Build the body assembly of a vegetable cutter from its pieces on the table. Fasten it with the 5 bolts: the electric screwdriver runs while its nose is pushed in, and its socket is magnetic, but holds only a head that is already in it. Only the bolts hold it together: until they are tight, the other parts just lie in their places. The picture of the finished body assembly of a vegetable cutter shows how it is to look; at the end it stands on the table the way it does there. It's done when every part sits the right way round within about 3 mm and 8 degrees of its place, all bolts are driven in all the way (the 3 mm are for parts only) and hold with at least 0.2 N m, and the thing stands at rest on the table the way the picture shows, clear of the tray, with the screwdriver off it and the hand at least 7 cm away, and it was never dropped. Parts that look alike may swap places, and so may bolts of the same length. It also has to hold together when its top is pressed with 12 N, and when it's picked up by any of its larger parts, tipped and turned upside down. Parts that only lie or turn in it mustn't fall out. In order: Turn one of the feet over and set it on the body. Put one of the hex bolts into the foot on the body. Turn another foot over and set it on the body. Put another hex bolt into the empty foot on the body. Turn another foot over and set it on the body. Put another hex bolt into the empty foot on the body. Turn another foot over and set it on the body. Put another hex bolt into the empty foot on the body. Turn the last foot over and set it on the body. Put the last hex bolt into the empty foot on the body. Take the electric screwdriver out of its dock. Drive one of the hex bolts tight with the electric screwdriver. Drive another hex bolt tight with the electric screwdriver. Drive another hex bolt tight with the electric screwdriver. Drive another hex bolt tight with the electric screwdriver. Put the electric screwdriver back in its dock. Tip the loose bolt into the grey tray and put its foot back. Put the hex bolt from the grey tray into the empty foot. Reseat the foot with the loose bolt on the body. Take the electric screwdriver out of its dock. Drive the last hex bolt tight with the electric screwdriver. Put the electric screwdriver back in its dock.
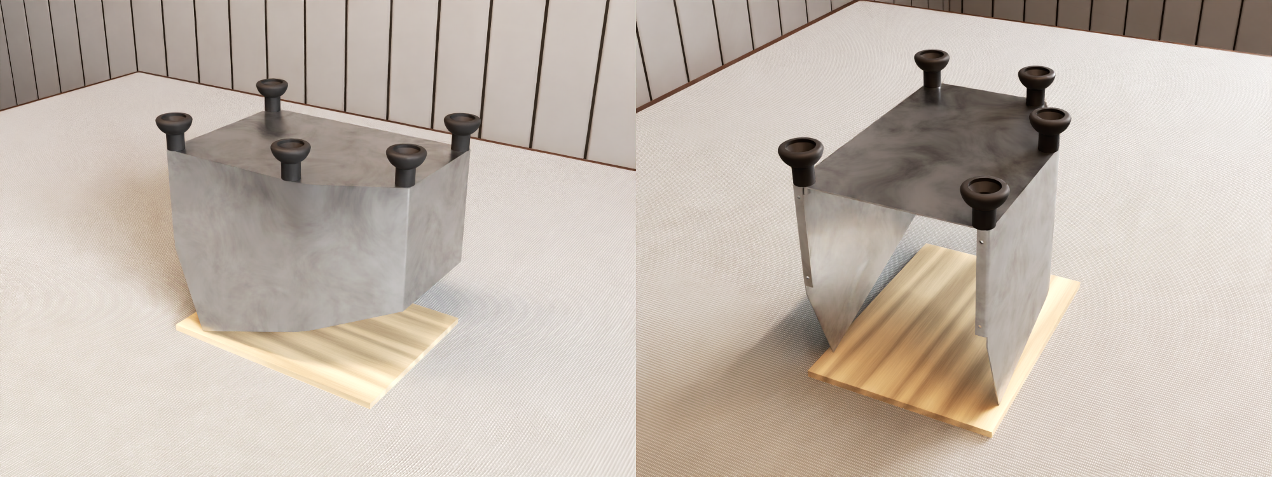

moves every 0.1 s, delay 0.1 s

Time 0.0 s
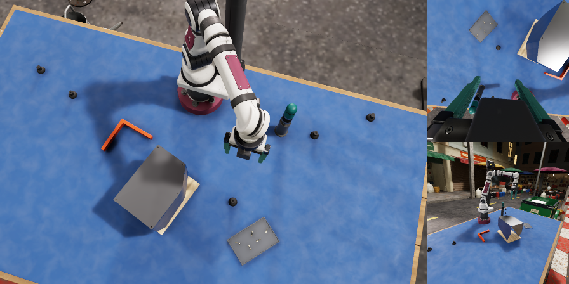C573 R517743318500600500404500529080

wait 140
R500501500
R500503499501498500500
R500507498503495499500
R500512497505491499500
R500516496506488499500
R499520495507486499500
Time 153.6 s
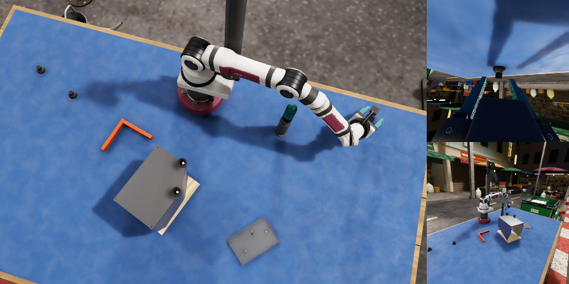C573 R640817376561559553435500576053

R500510500
R500506500
R500503500500500499494
hold
hold
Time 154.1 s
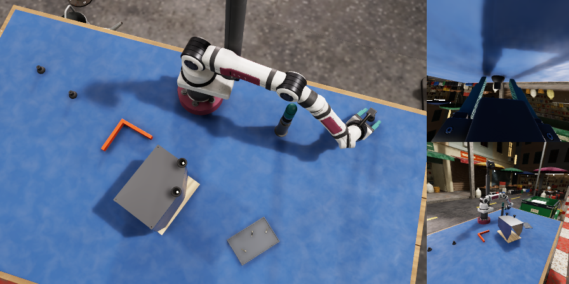C573 R640822376562558553435501576053

R500500500501500501494
hold
R500500500500500500494
hold
R500500500500500500494
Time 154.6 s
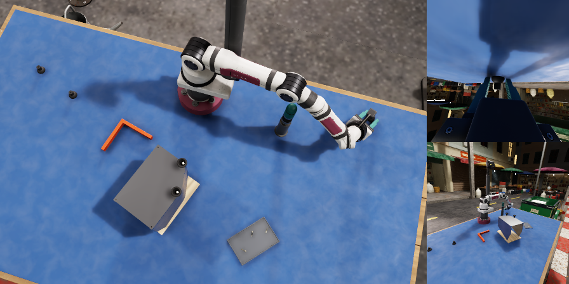C573 R640822376561558553435500576035

R500500500500500500500
R500500500500500500494
hold
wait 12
R499498500
R497495498499500501500
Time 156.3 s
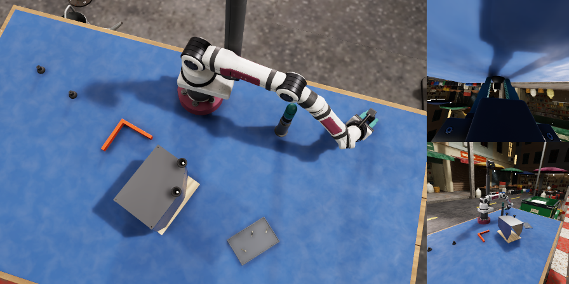C573 R640822376562558553435500576030

R493491496497500503500
R487488492495500505500
R479489487493501509500
R473491483490501512500
R469495480489501514500
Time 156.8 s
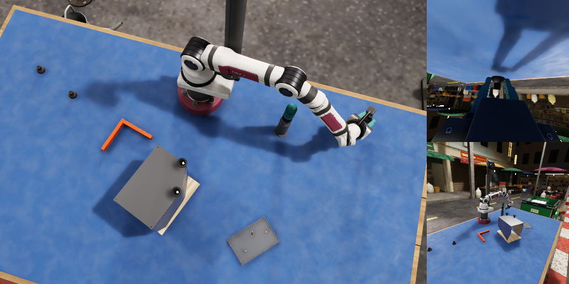C573 R634818373558566548436500577030

R466498478488501515500
R465500479488501515500
R465501479487501516500
R466502479487501516500
R466502479487501516500
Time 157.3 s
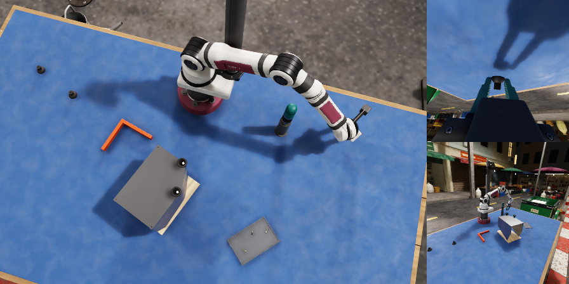C573 R617817362539587531438501578030

R465502479488501516500
R464503479488501516500
R465503478487501516500
R465502478487501516500
R464502478487501516500
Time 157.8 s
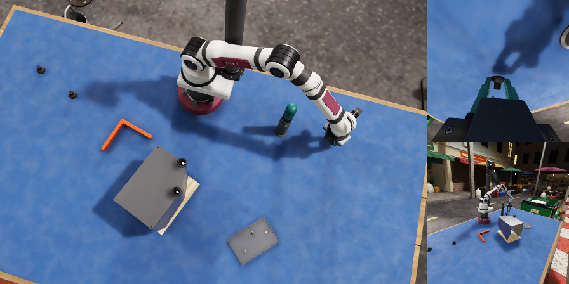C573 R598818352514599510439500579030

R463502478488502517500
R464501477488502517500
R465500476488501516500
R467500474487501516500
R469500473487502516500
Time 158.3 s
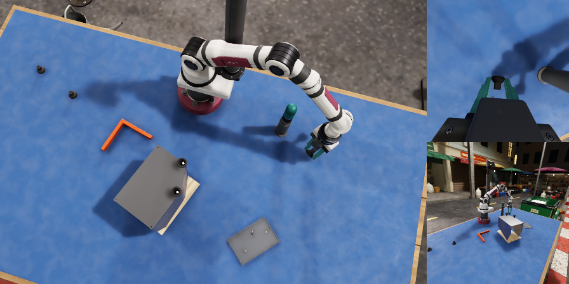C573 R579819340486598489441500581030

R471500472488502516500
R471500472488501516500
R469500473488501517500
R466500476488501517500
R463500480488501516500
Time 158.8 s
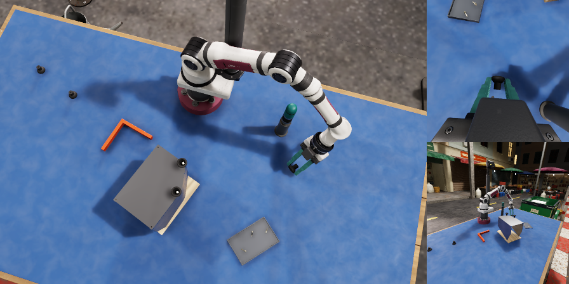C573 R563819326458586471443500582030

R461501483488501515500
R463503488490501514500
R469506492492501511500
R478507495494501508500
R488507497497500505500
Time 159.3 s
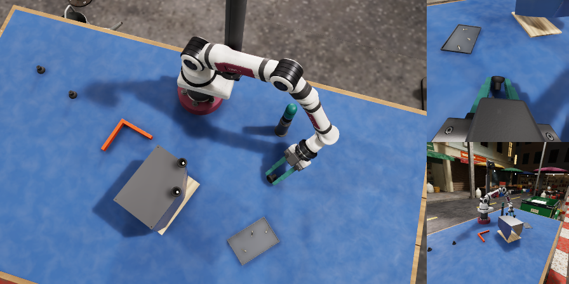C573 R544821318438567458445500583030

R494505499
R498503499499500501514
R500502500500501500512
R500501500500500500500
R500500500
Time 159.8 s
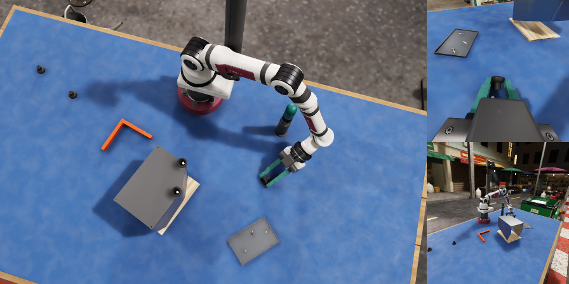C573 R540823317435562457445500584034

hold
hold
hold
hold
hold
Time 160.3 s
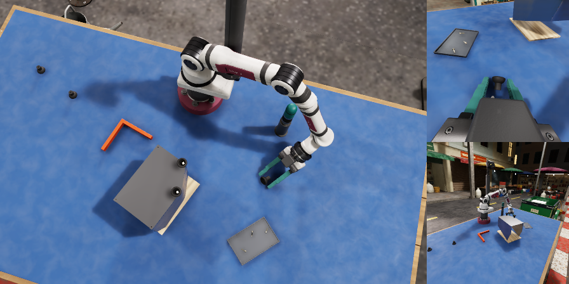C573 R540823317435562457445500583042

hold
hold
R500500500501500498500
R500500500503500495500
R499500500505501492500
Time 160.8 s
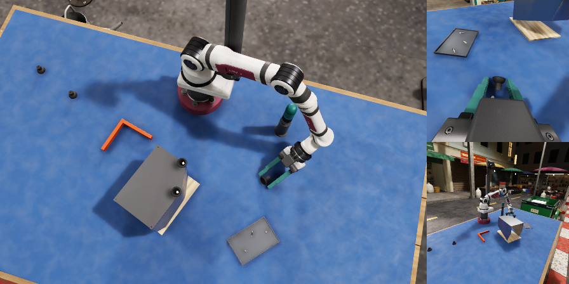C573 R540823317436563457445501583042

R499500499507501490500
R499500499509500487500
R499500499510500486500
R499501499511500485500
R499501499511500485500
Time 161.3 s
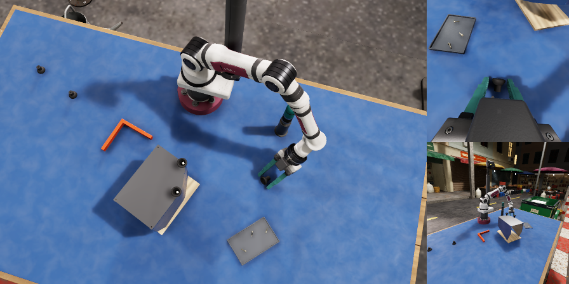C573 R540823317450580467445501584042

R500501500511500485500
R500500500511500485500
R500500500511500484500
R500500501510500484500
R501500501510500485500
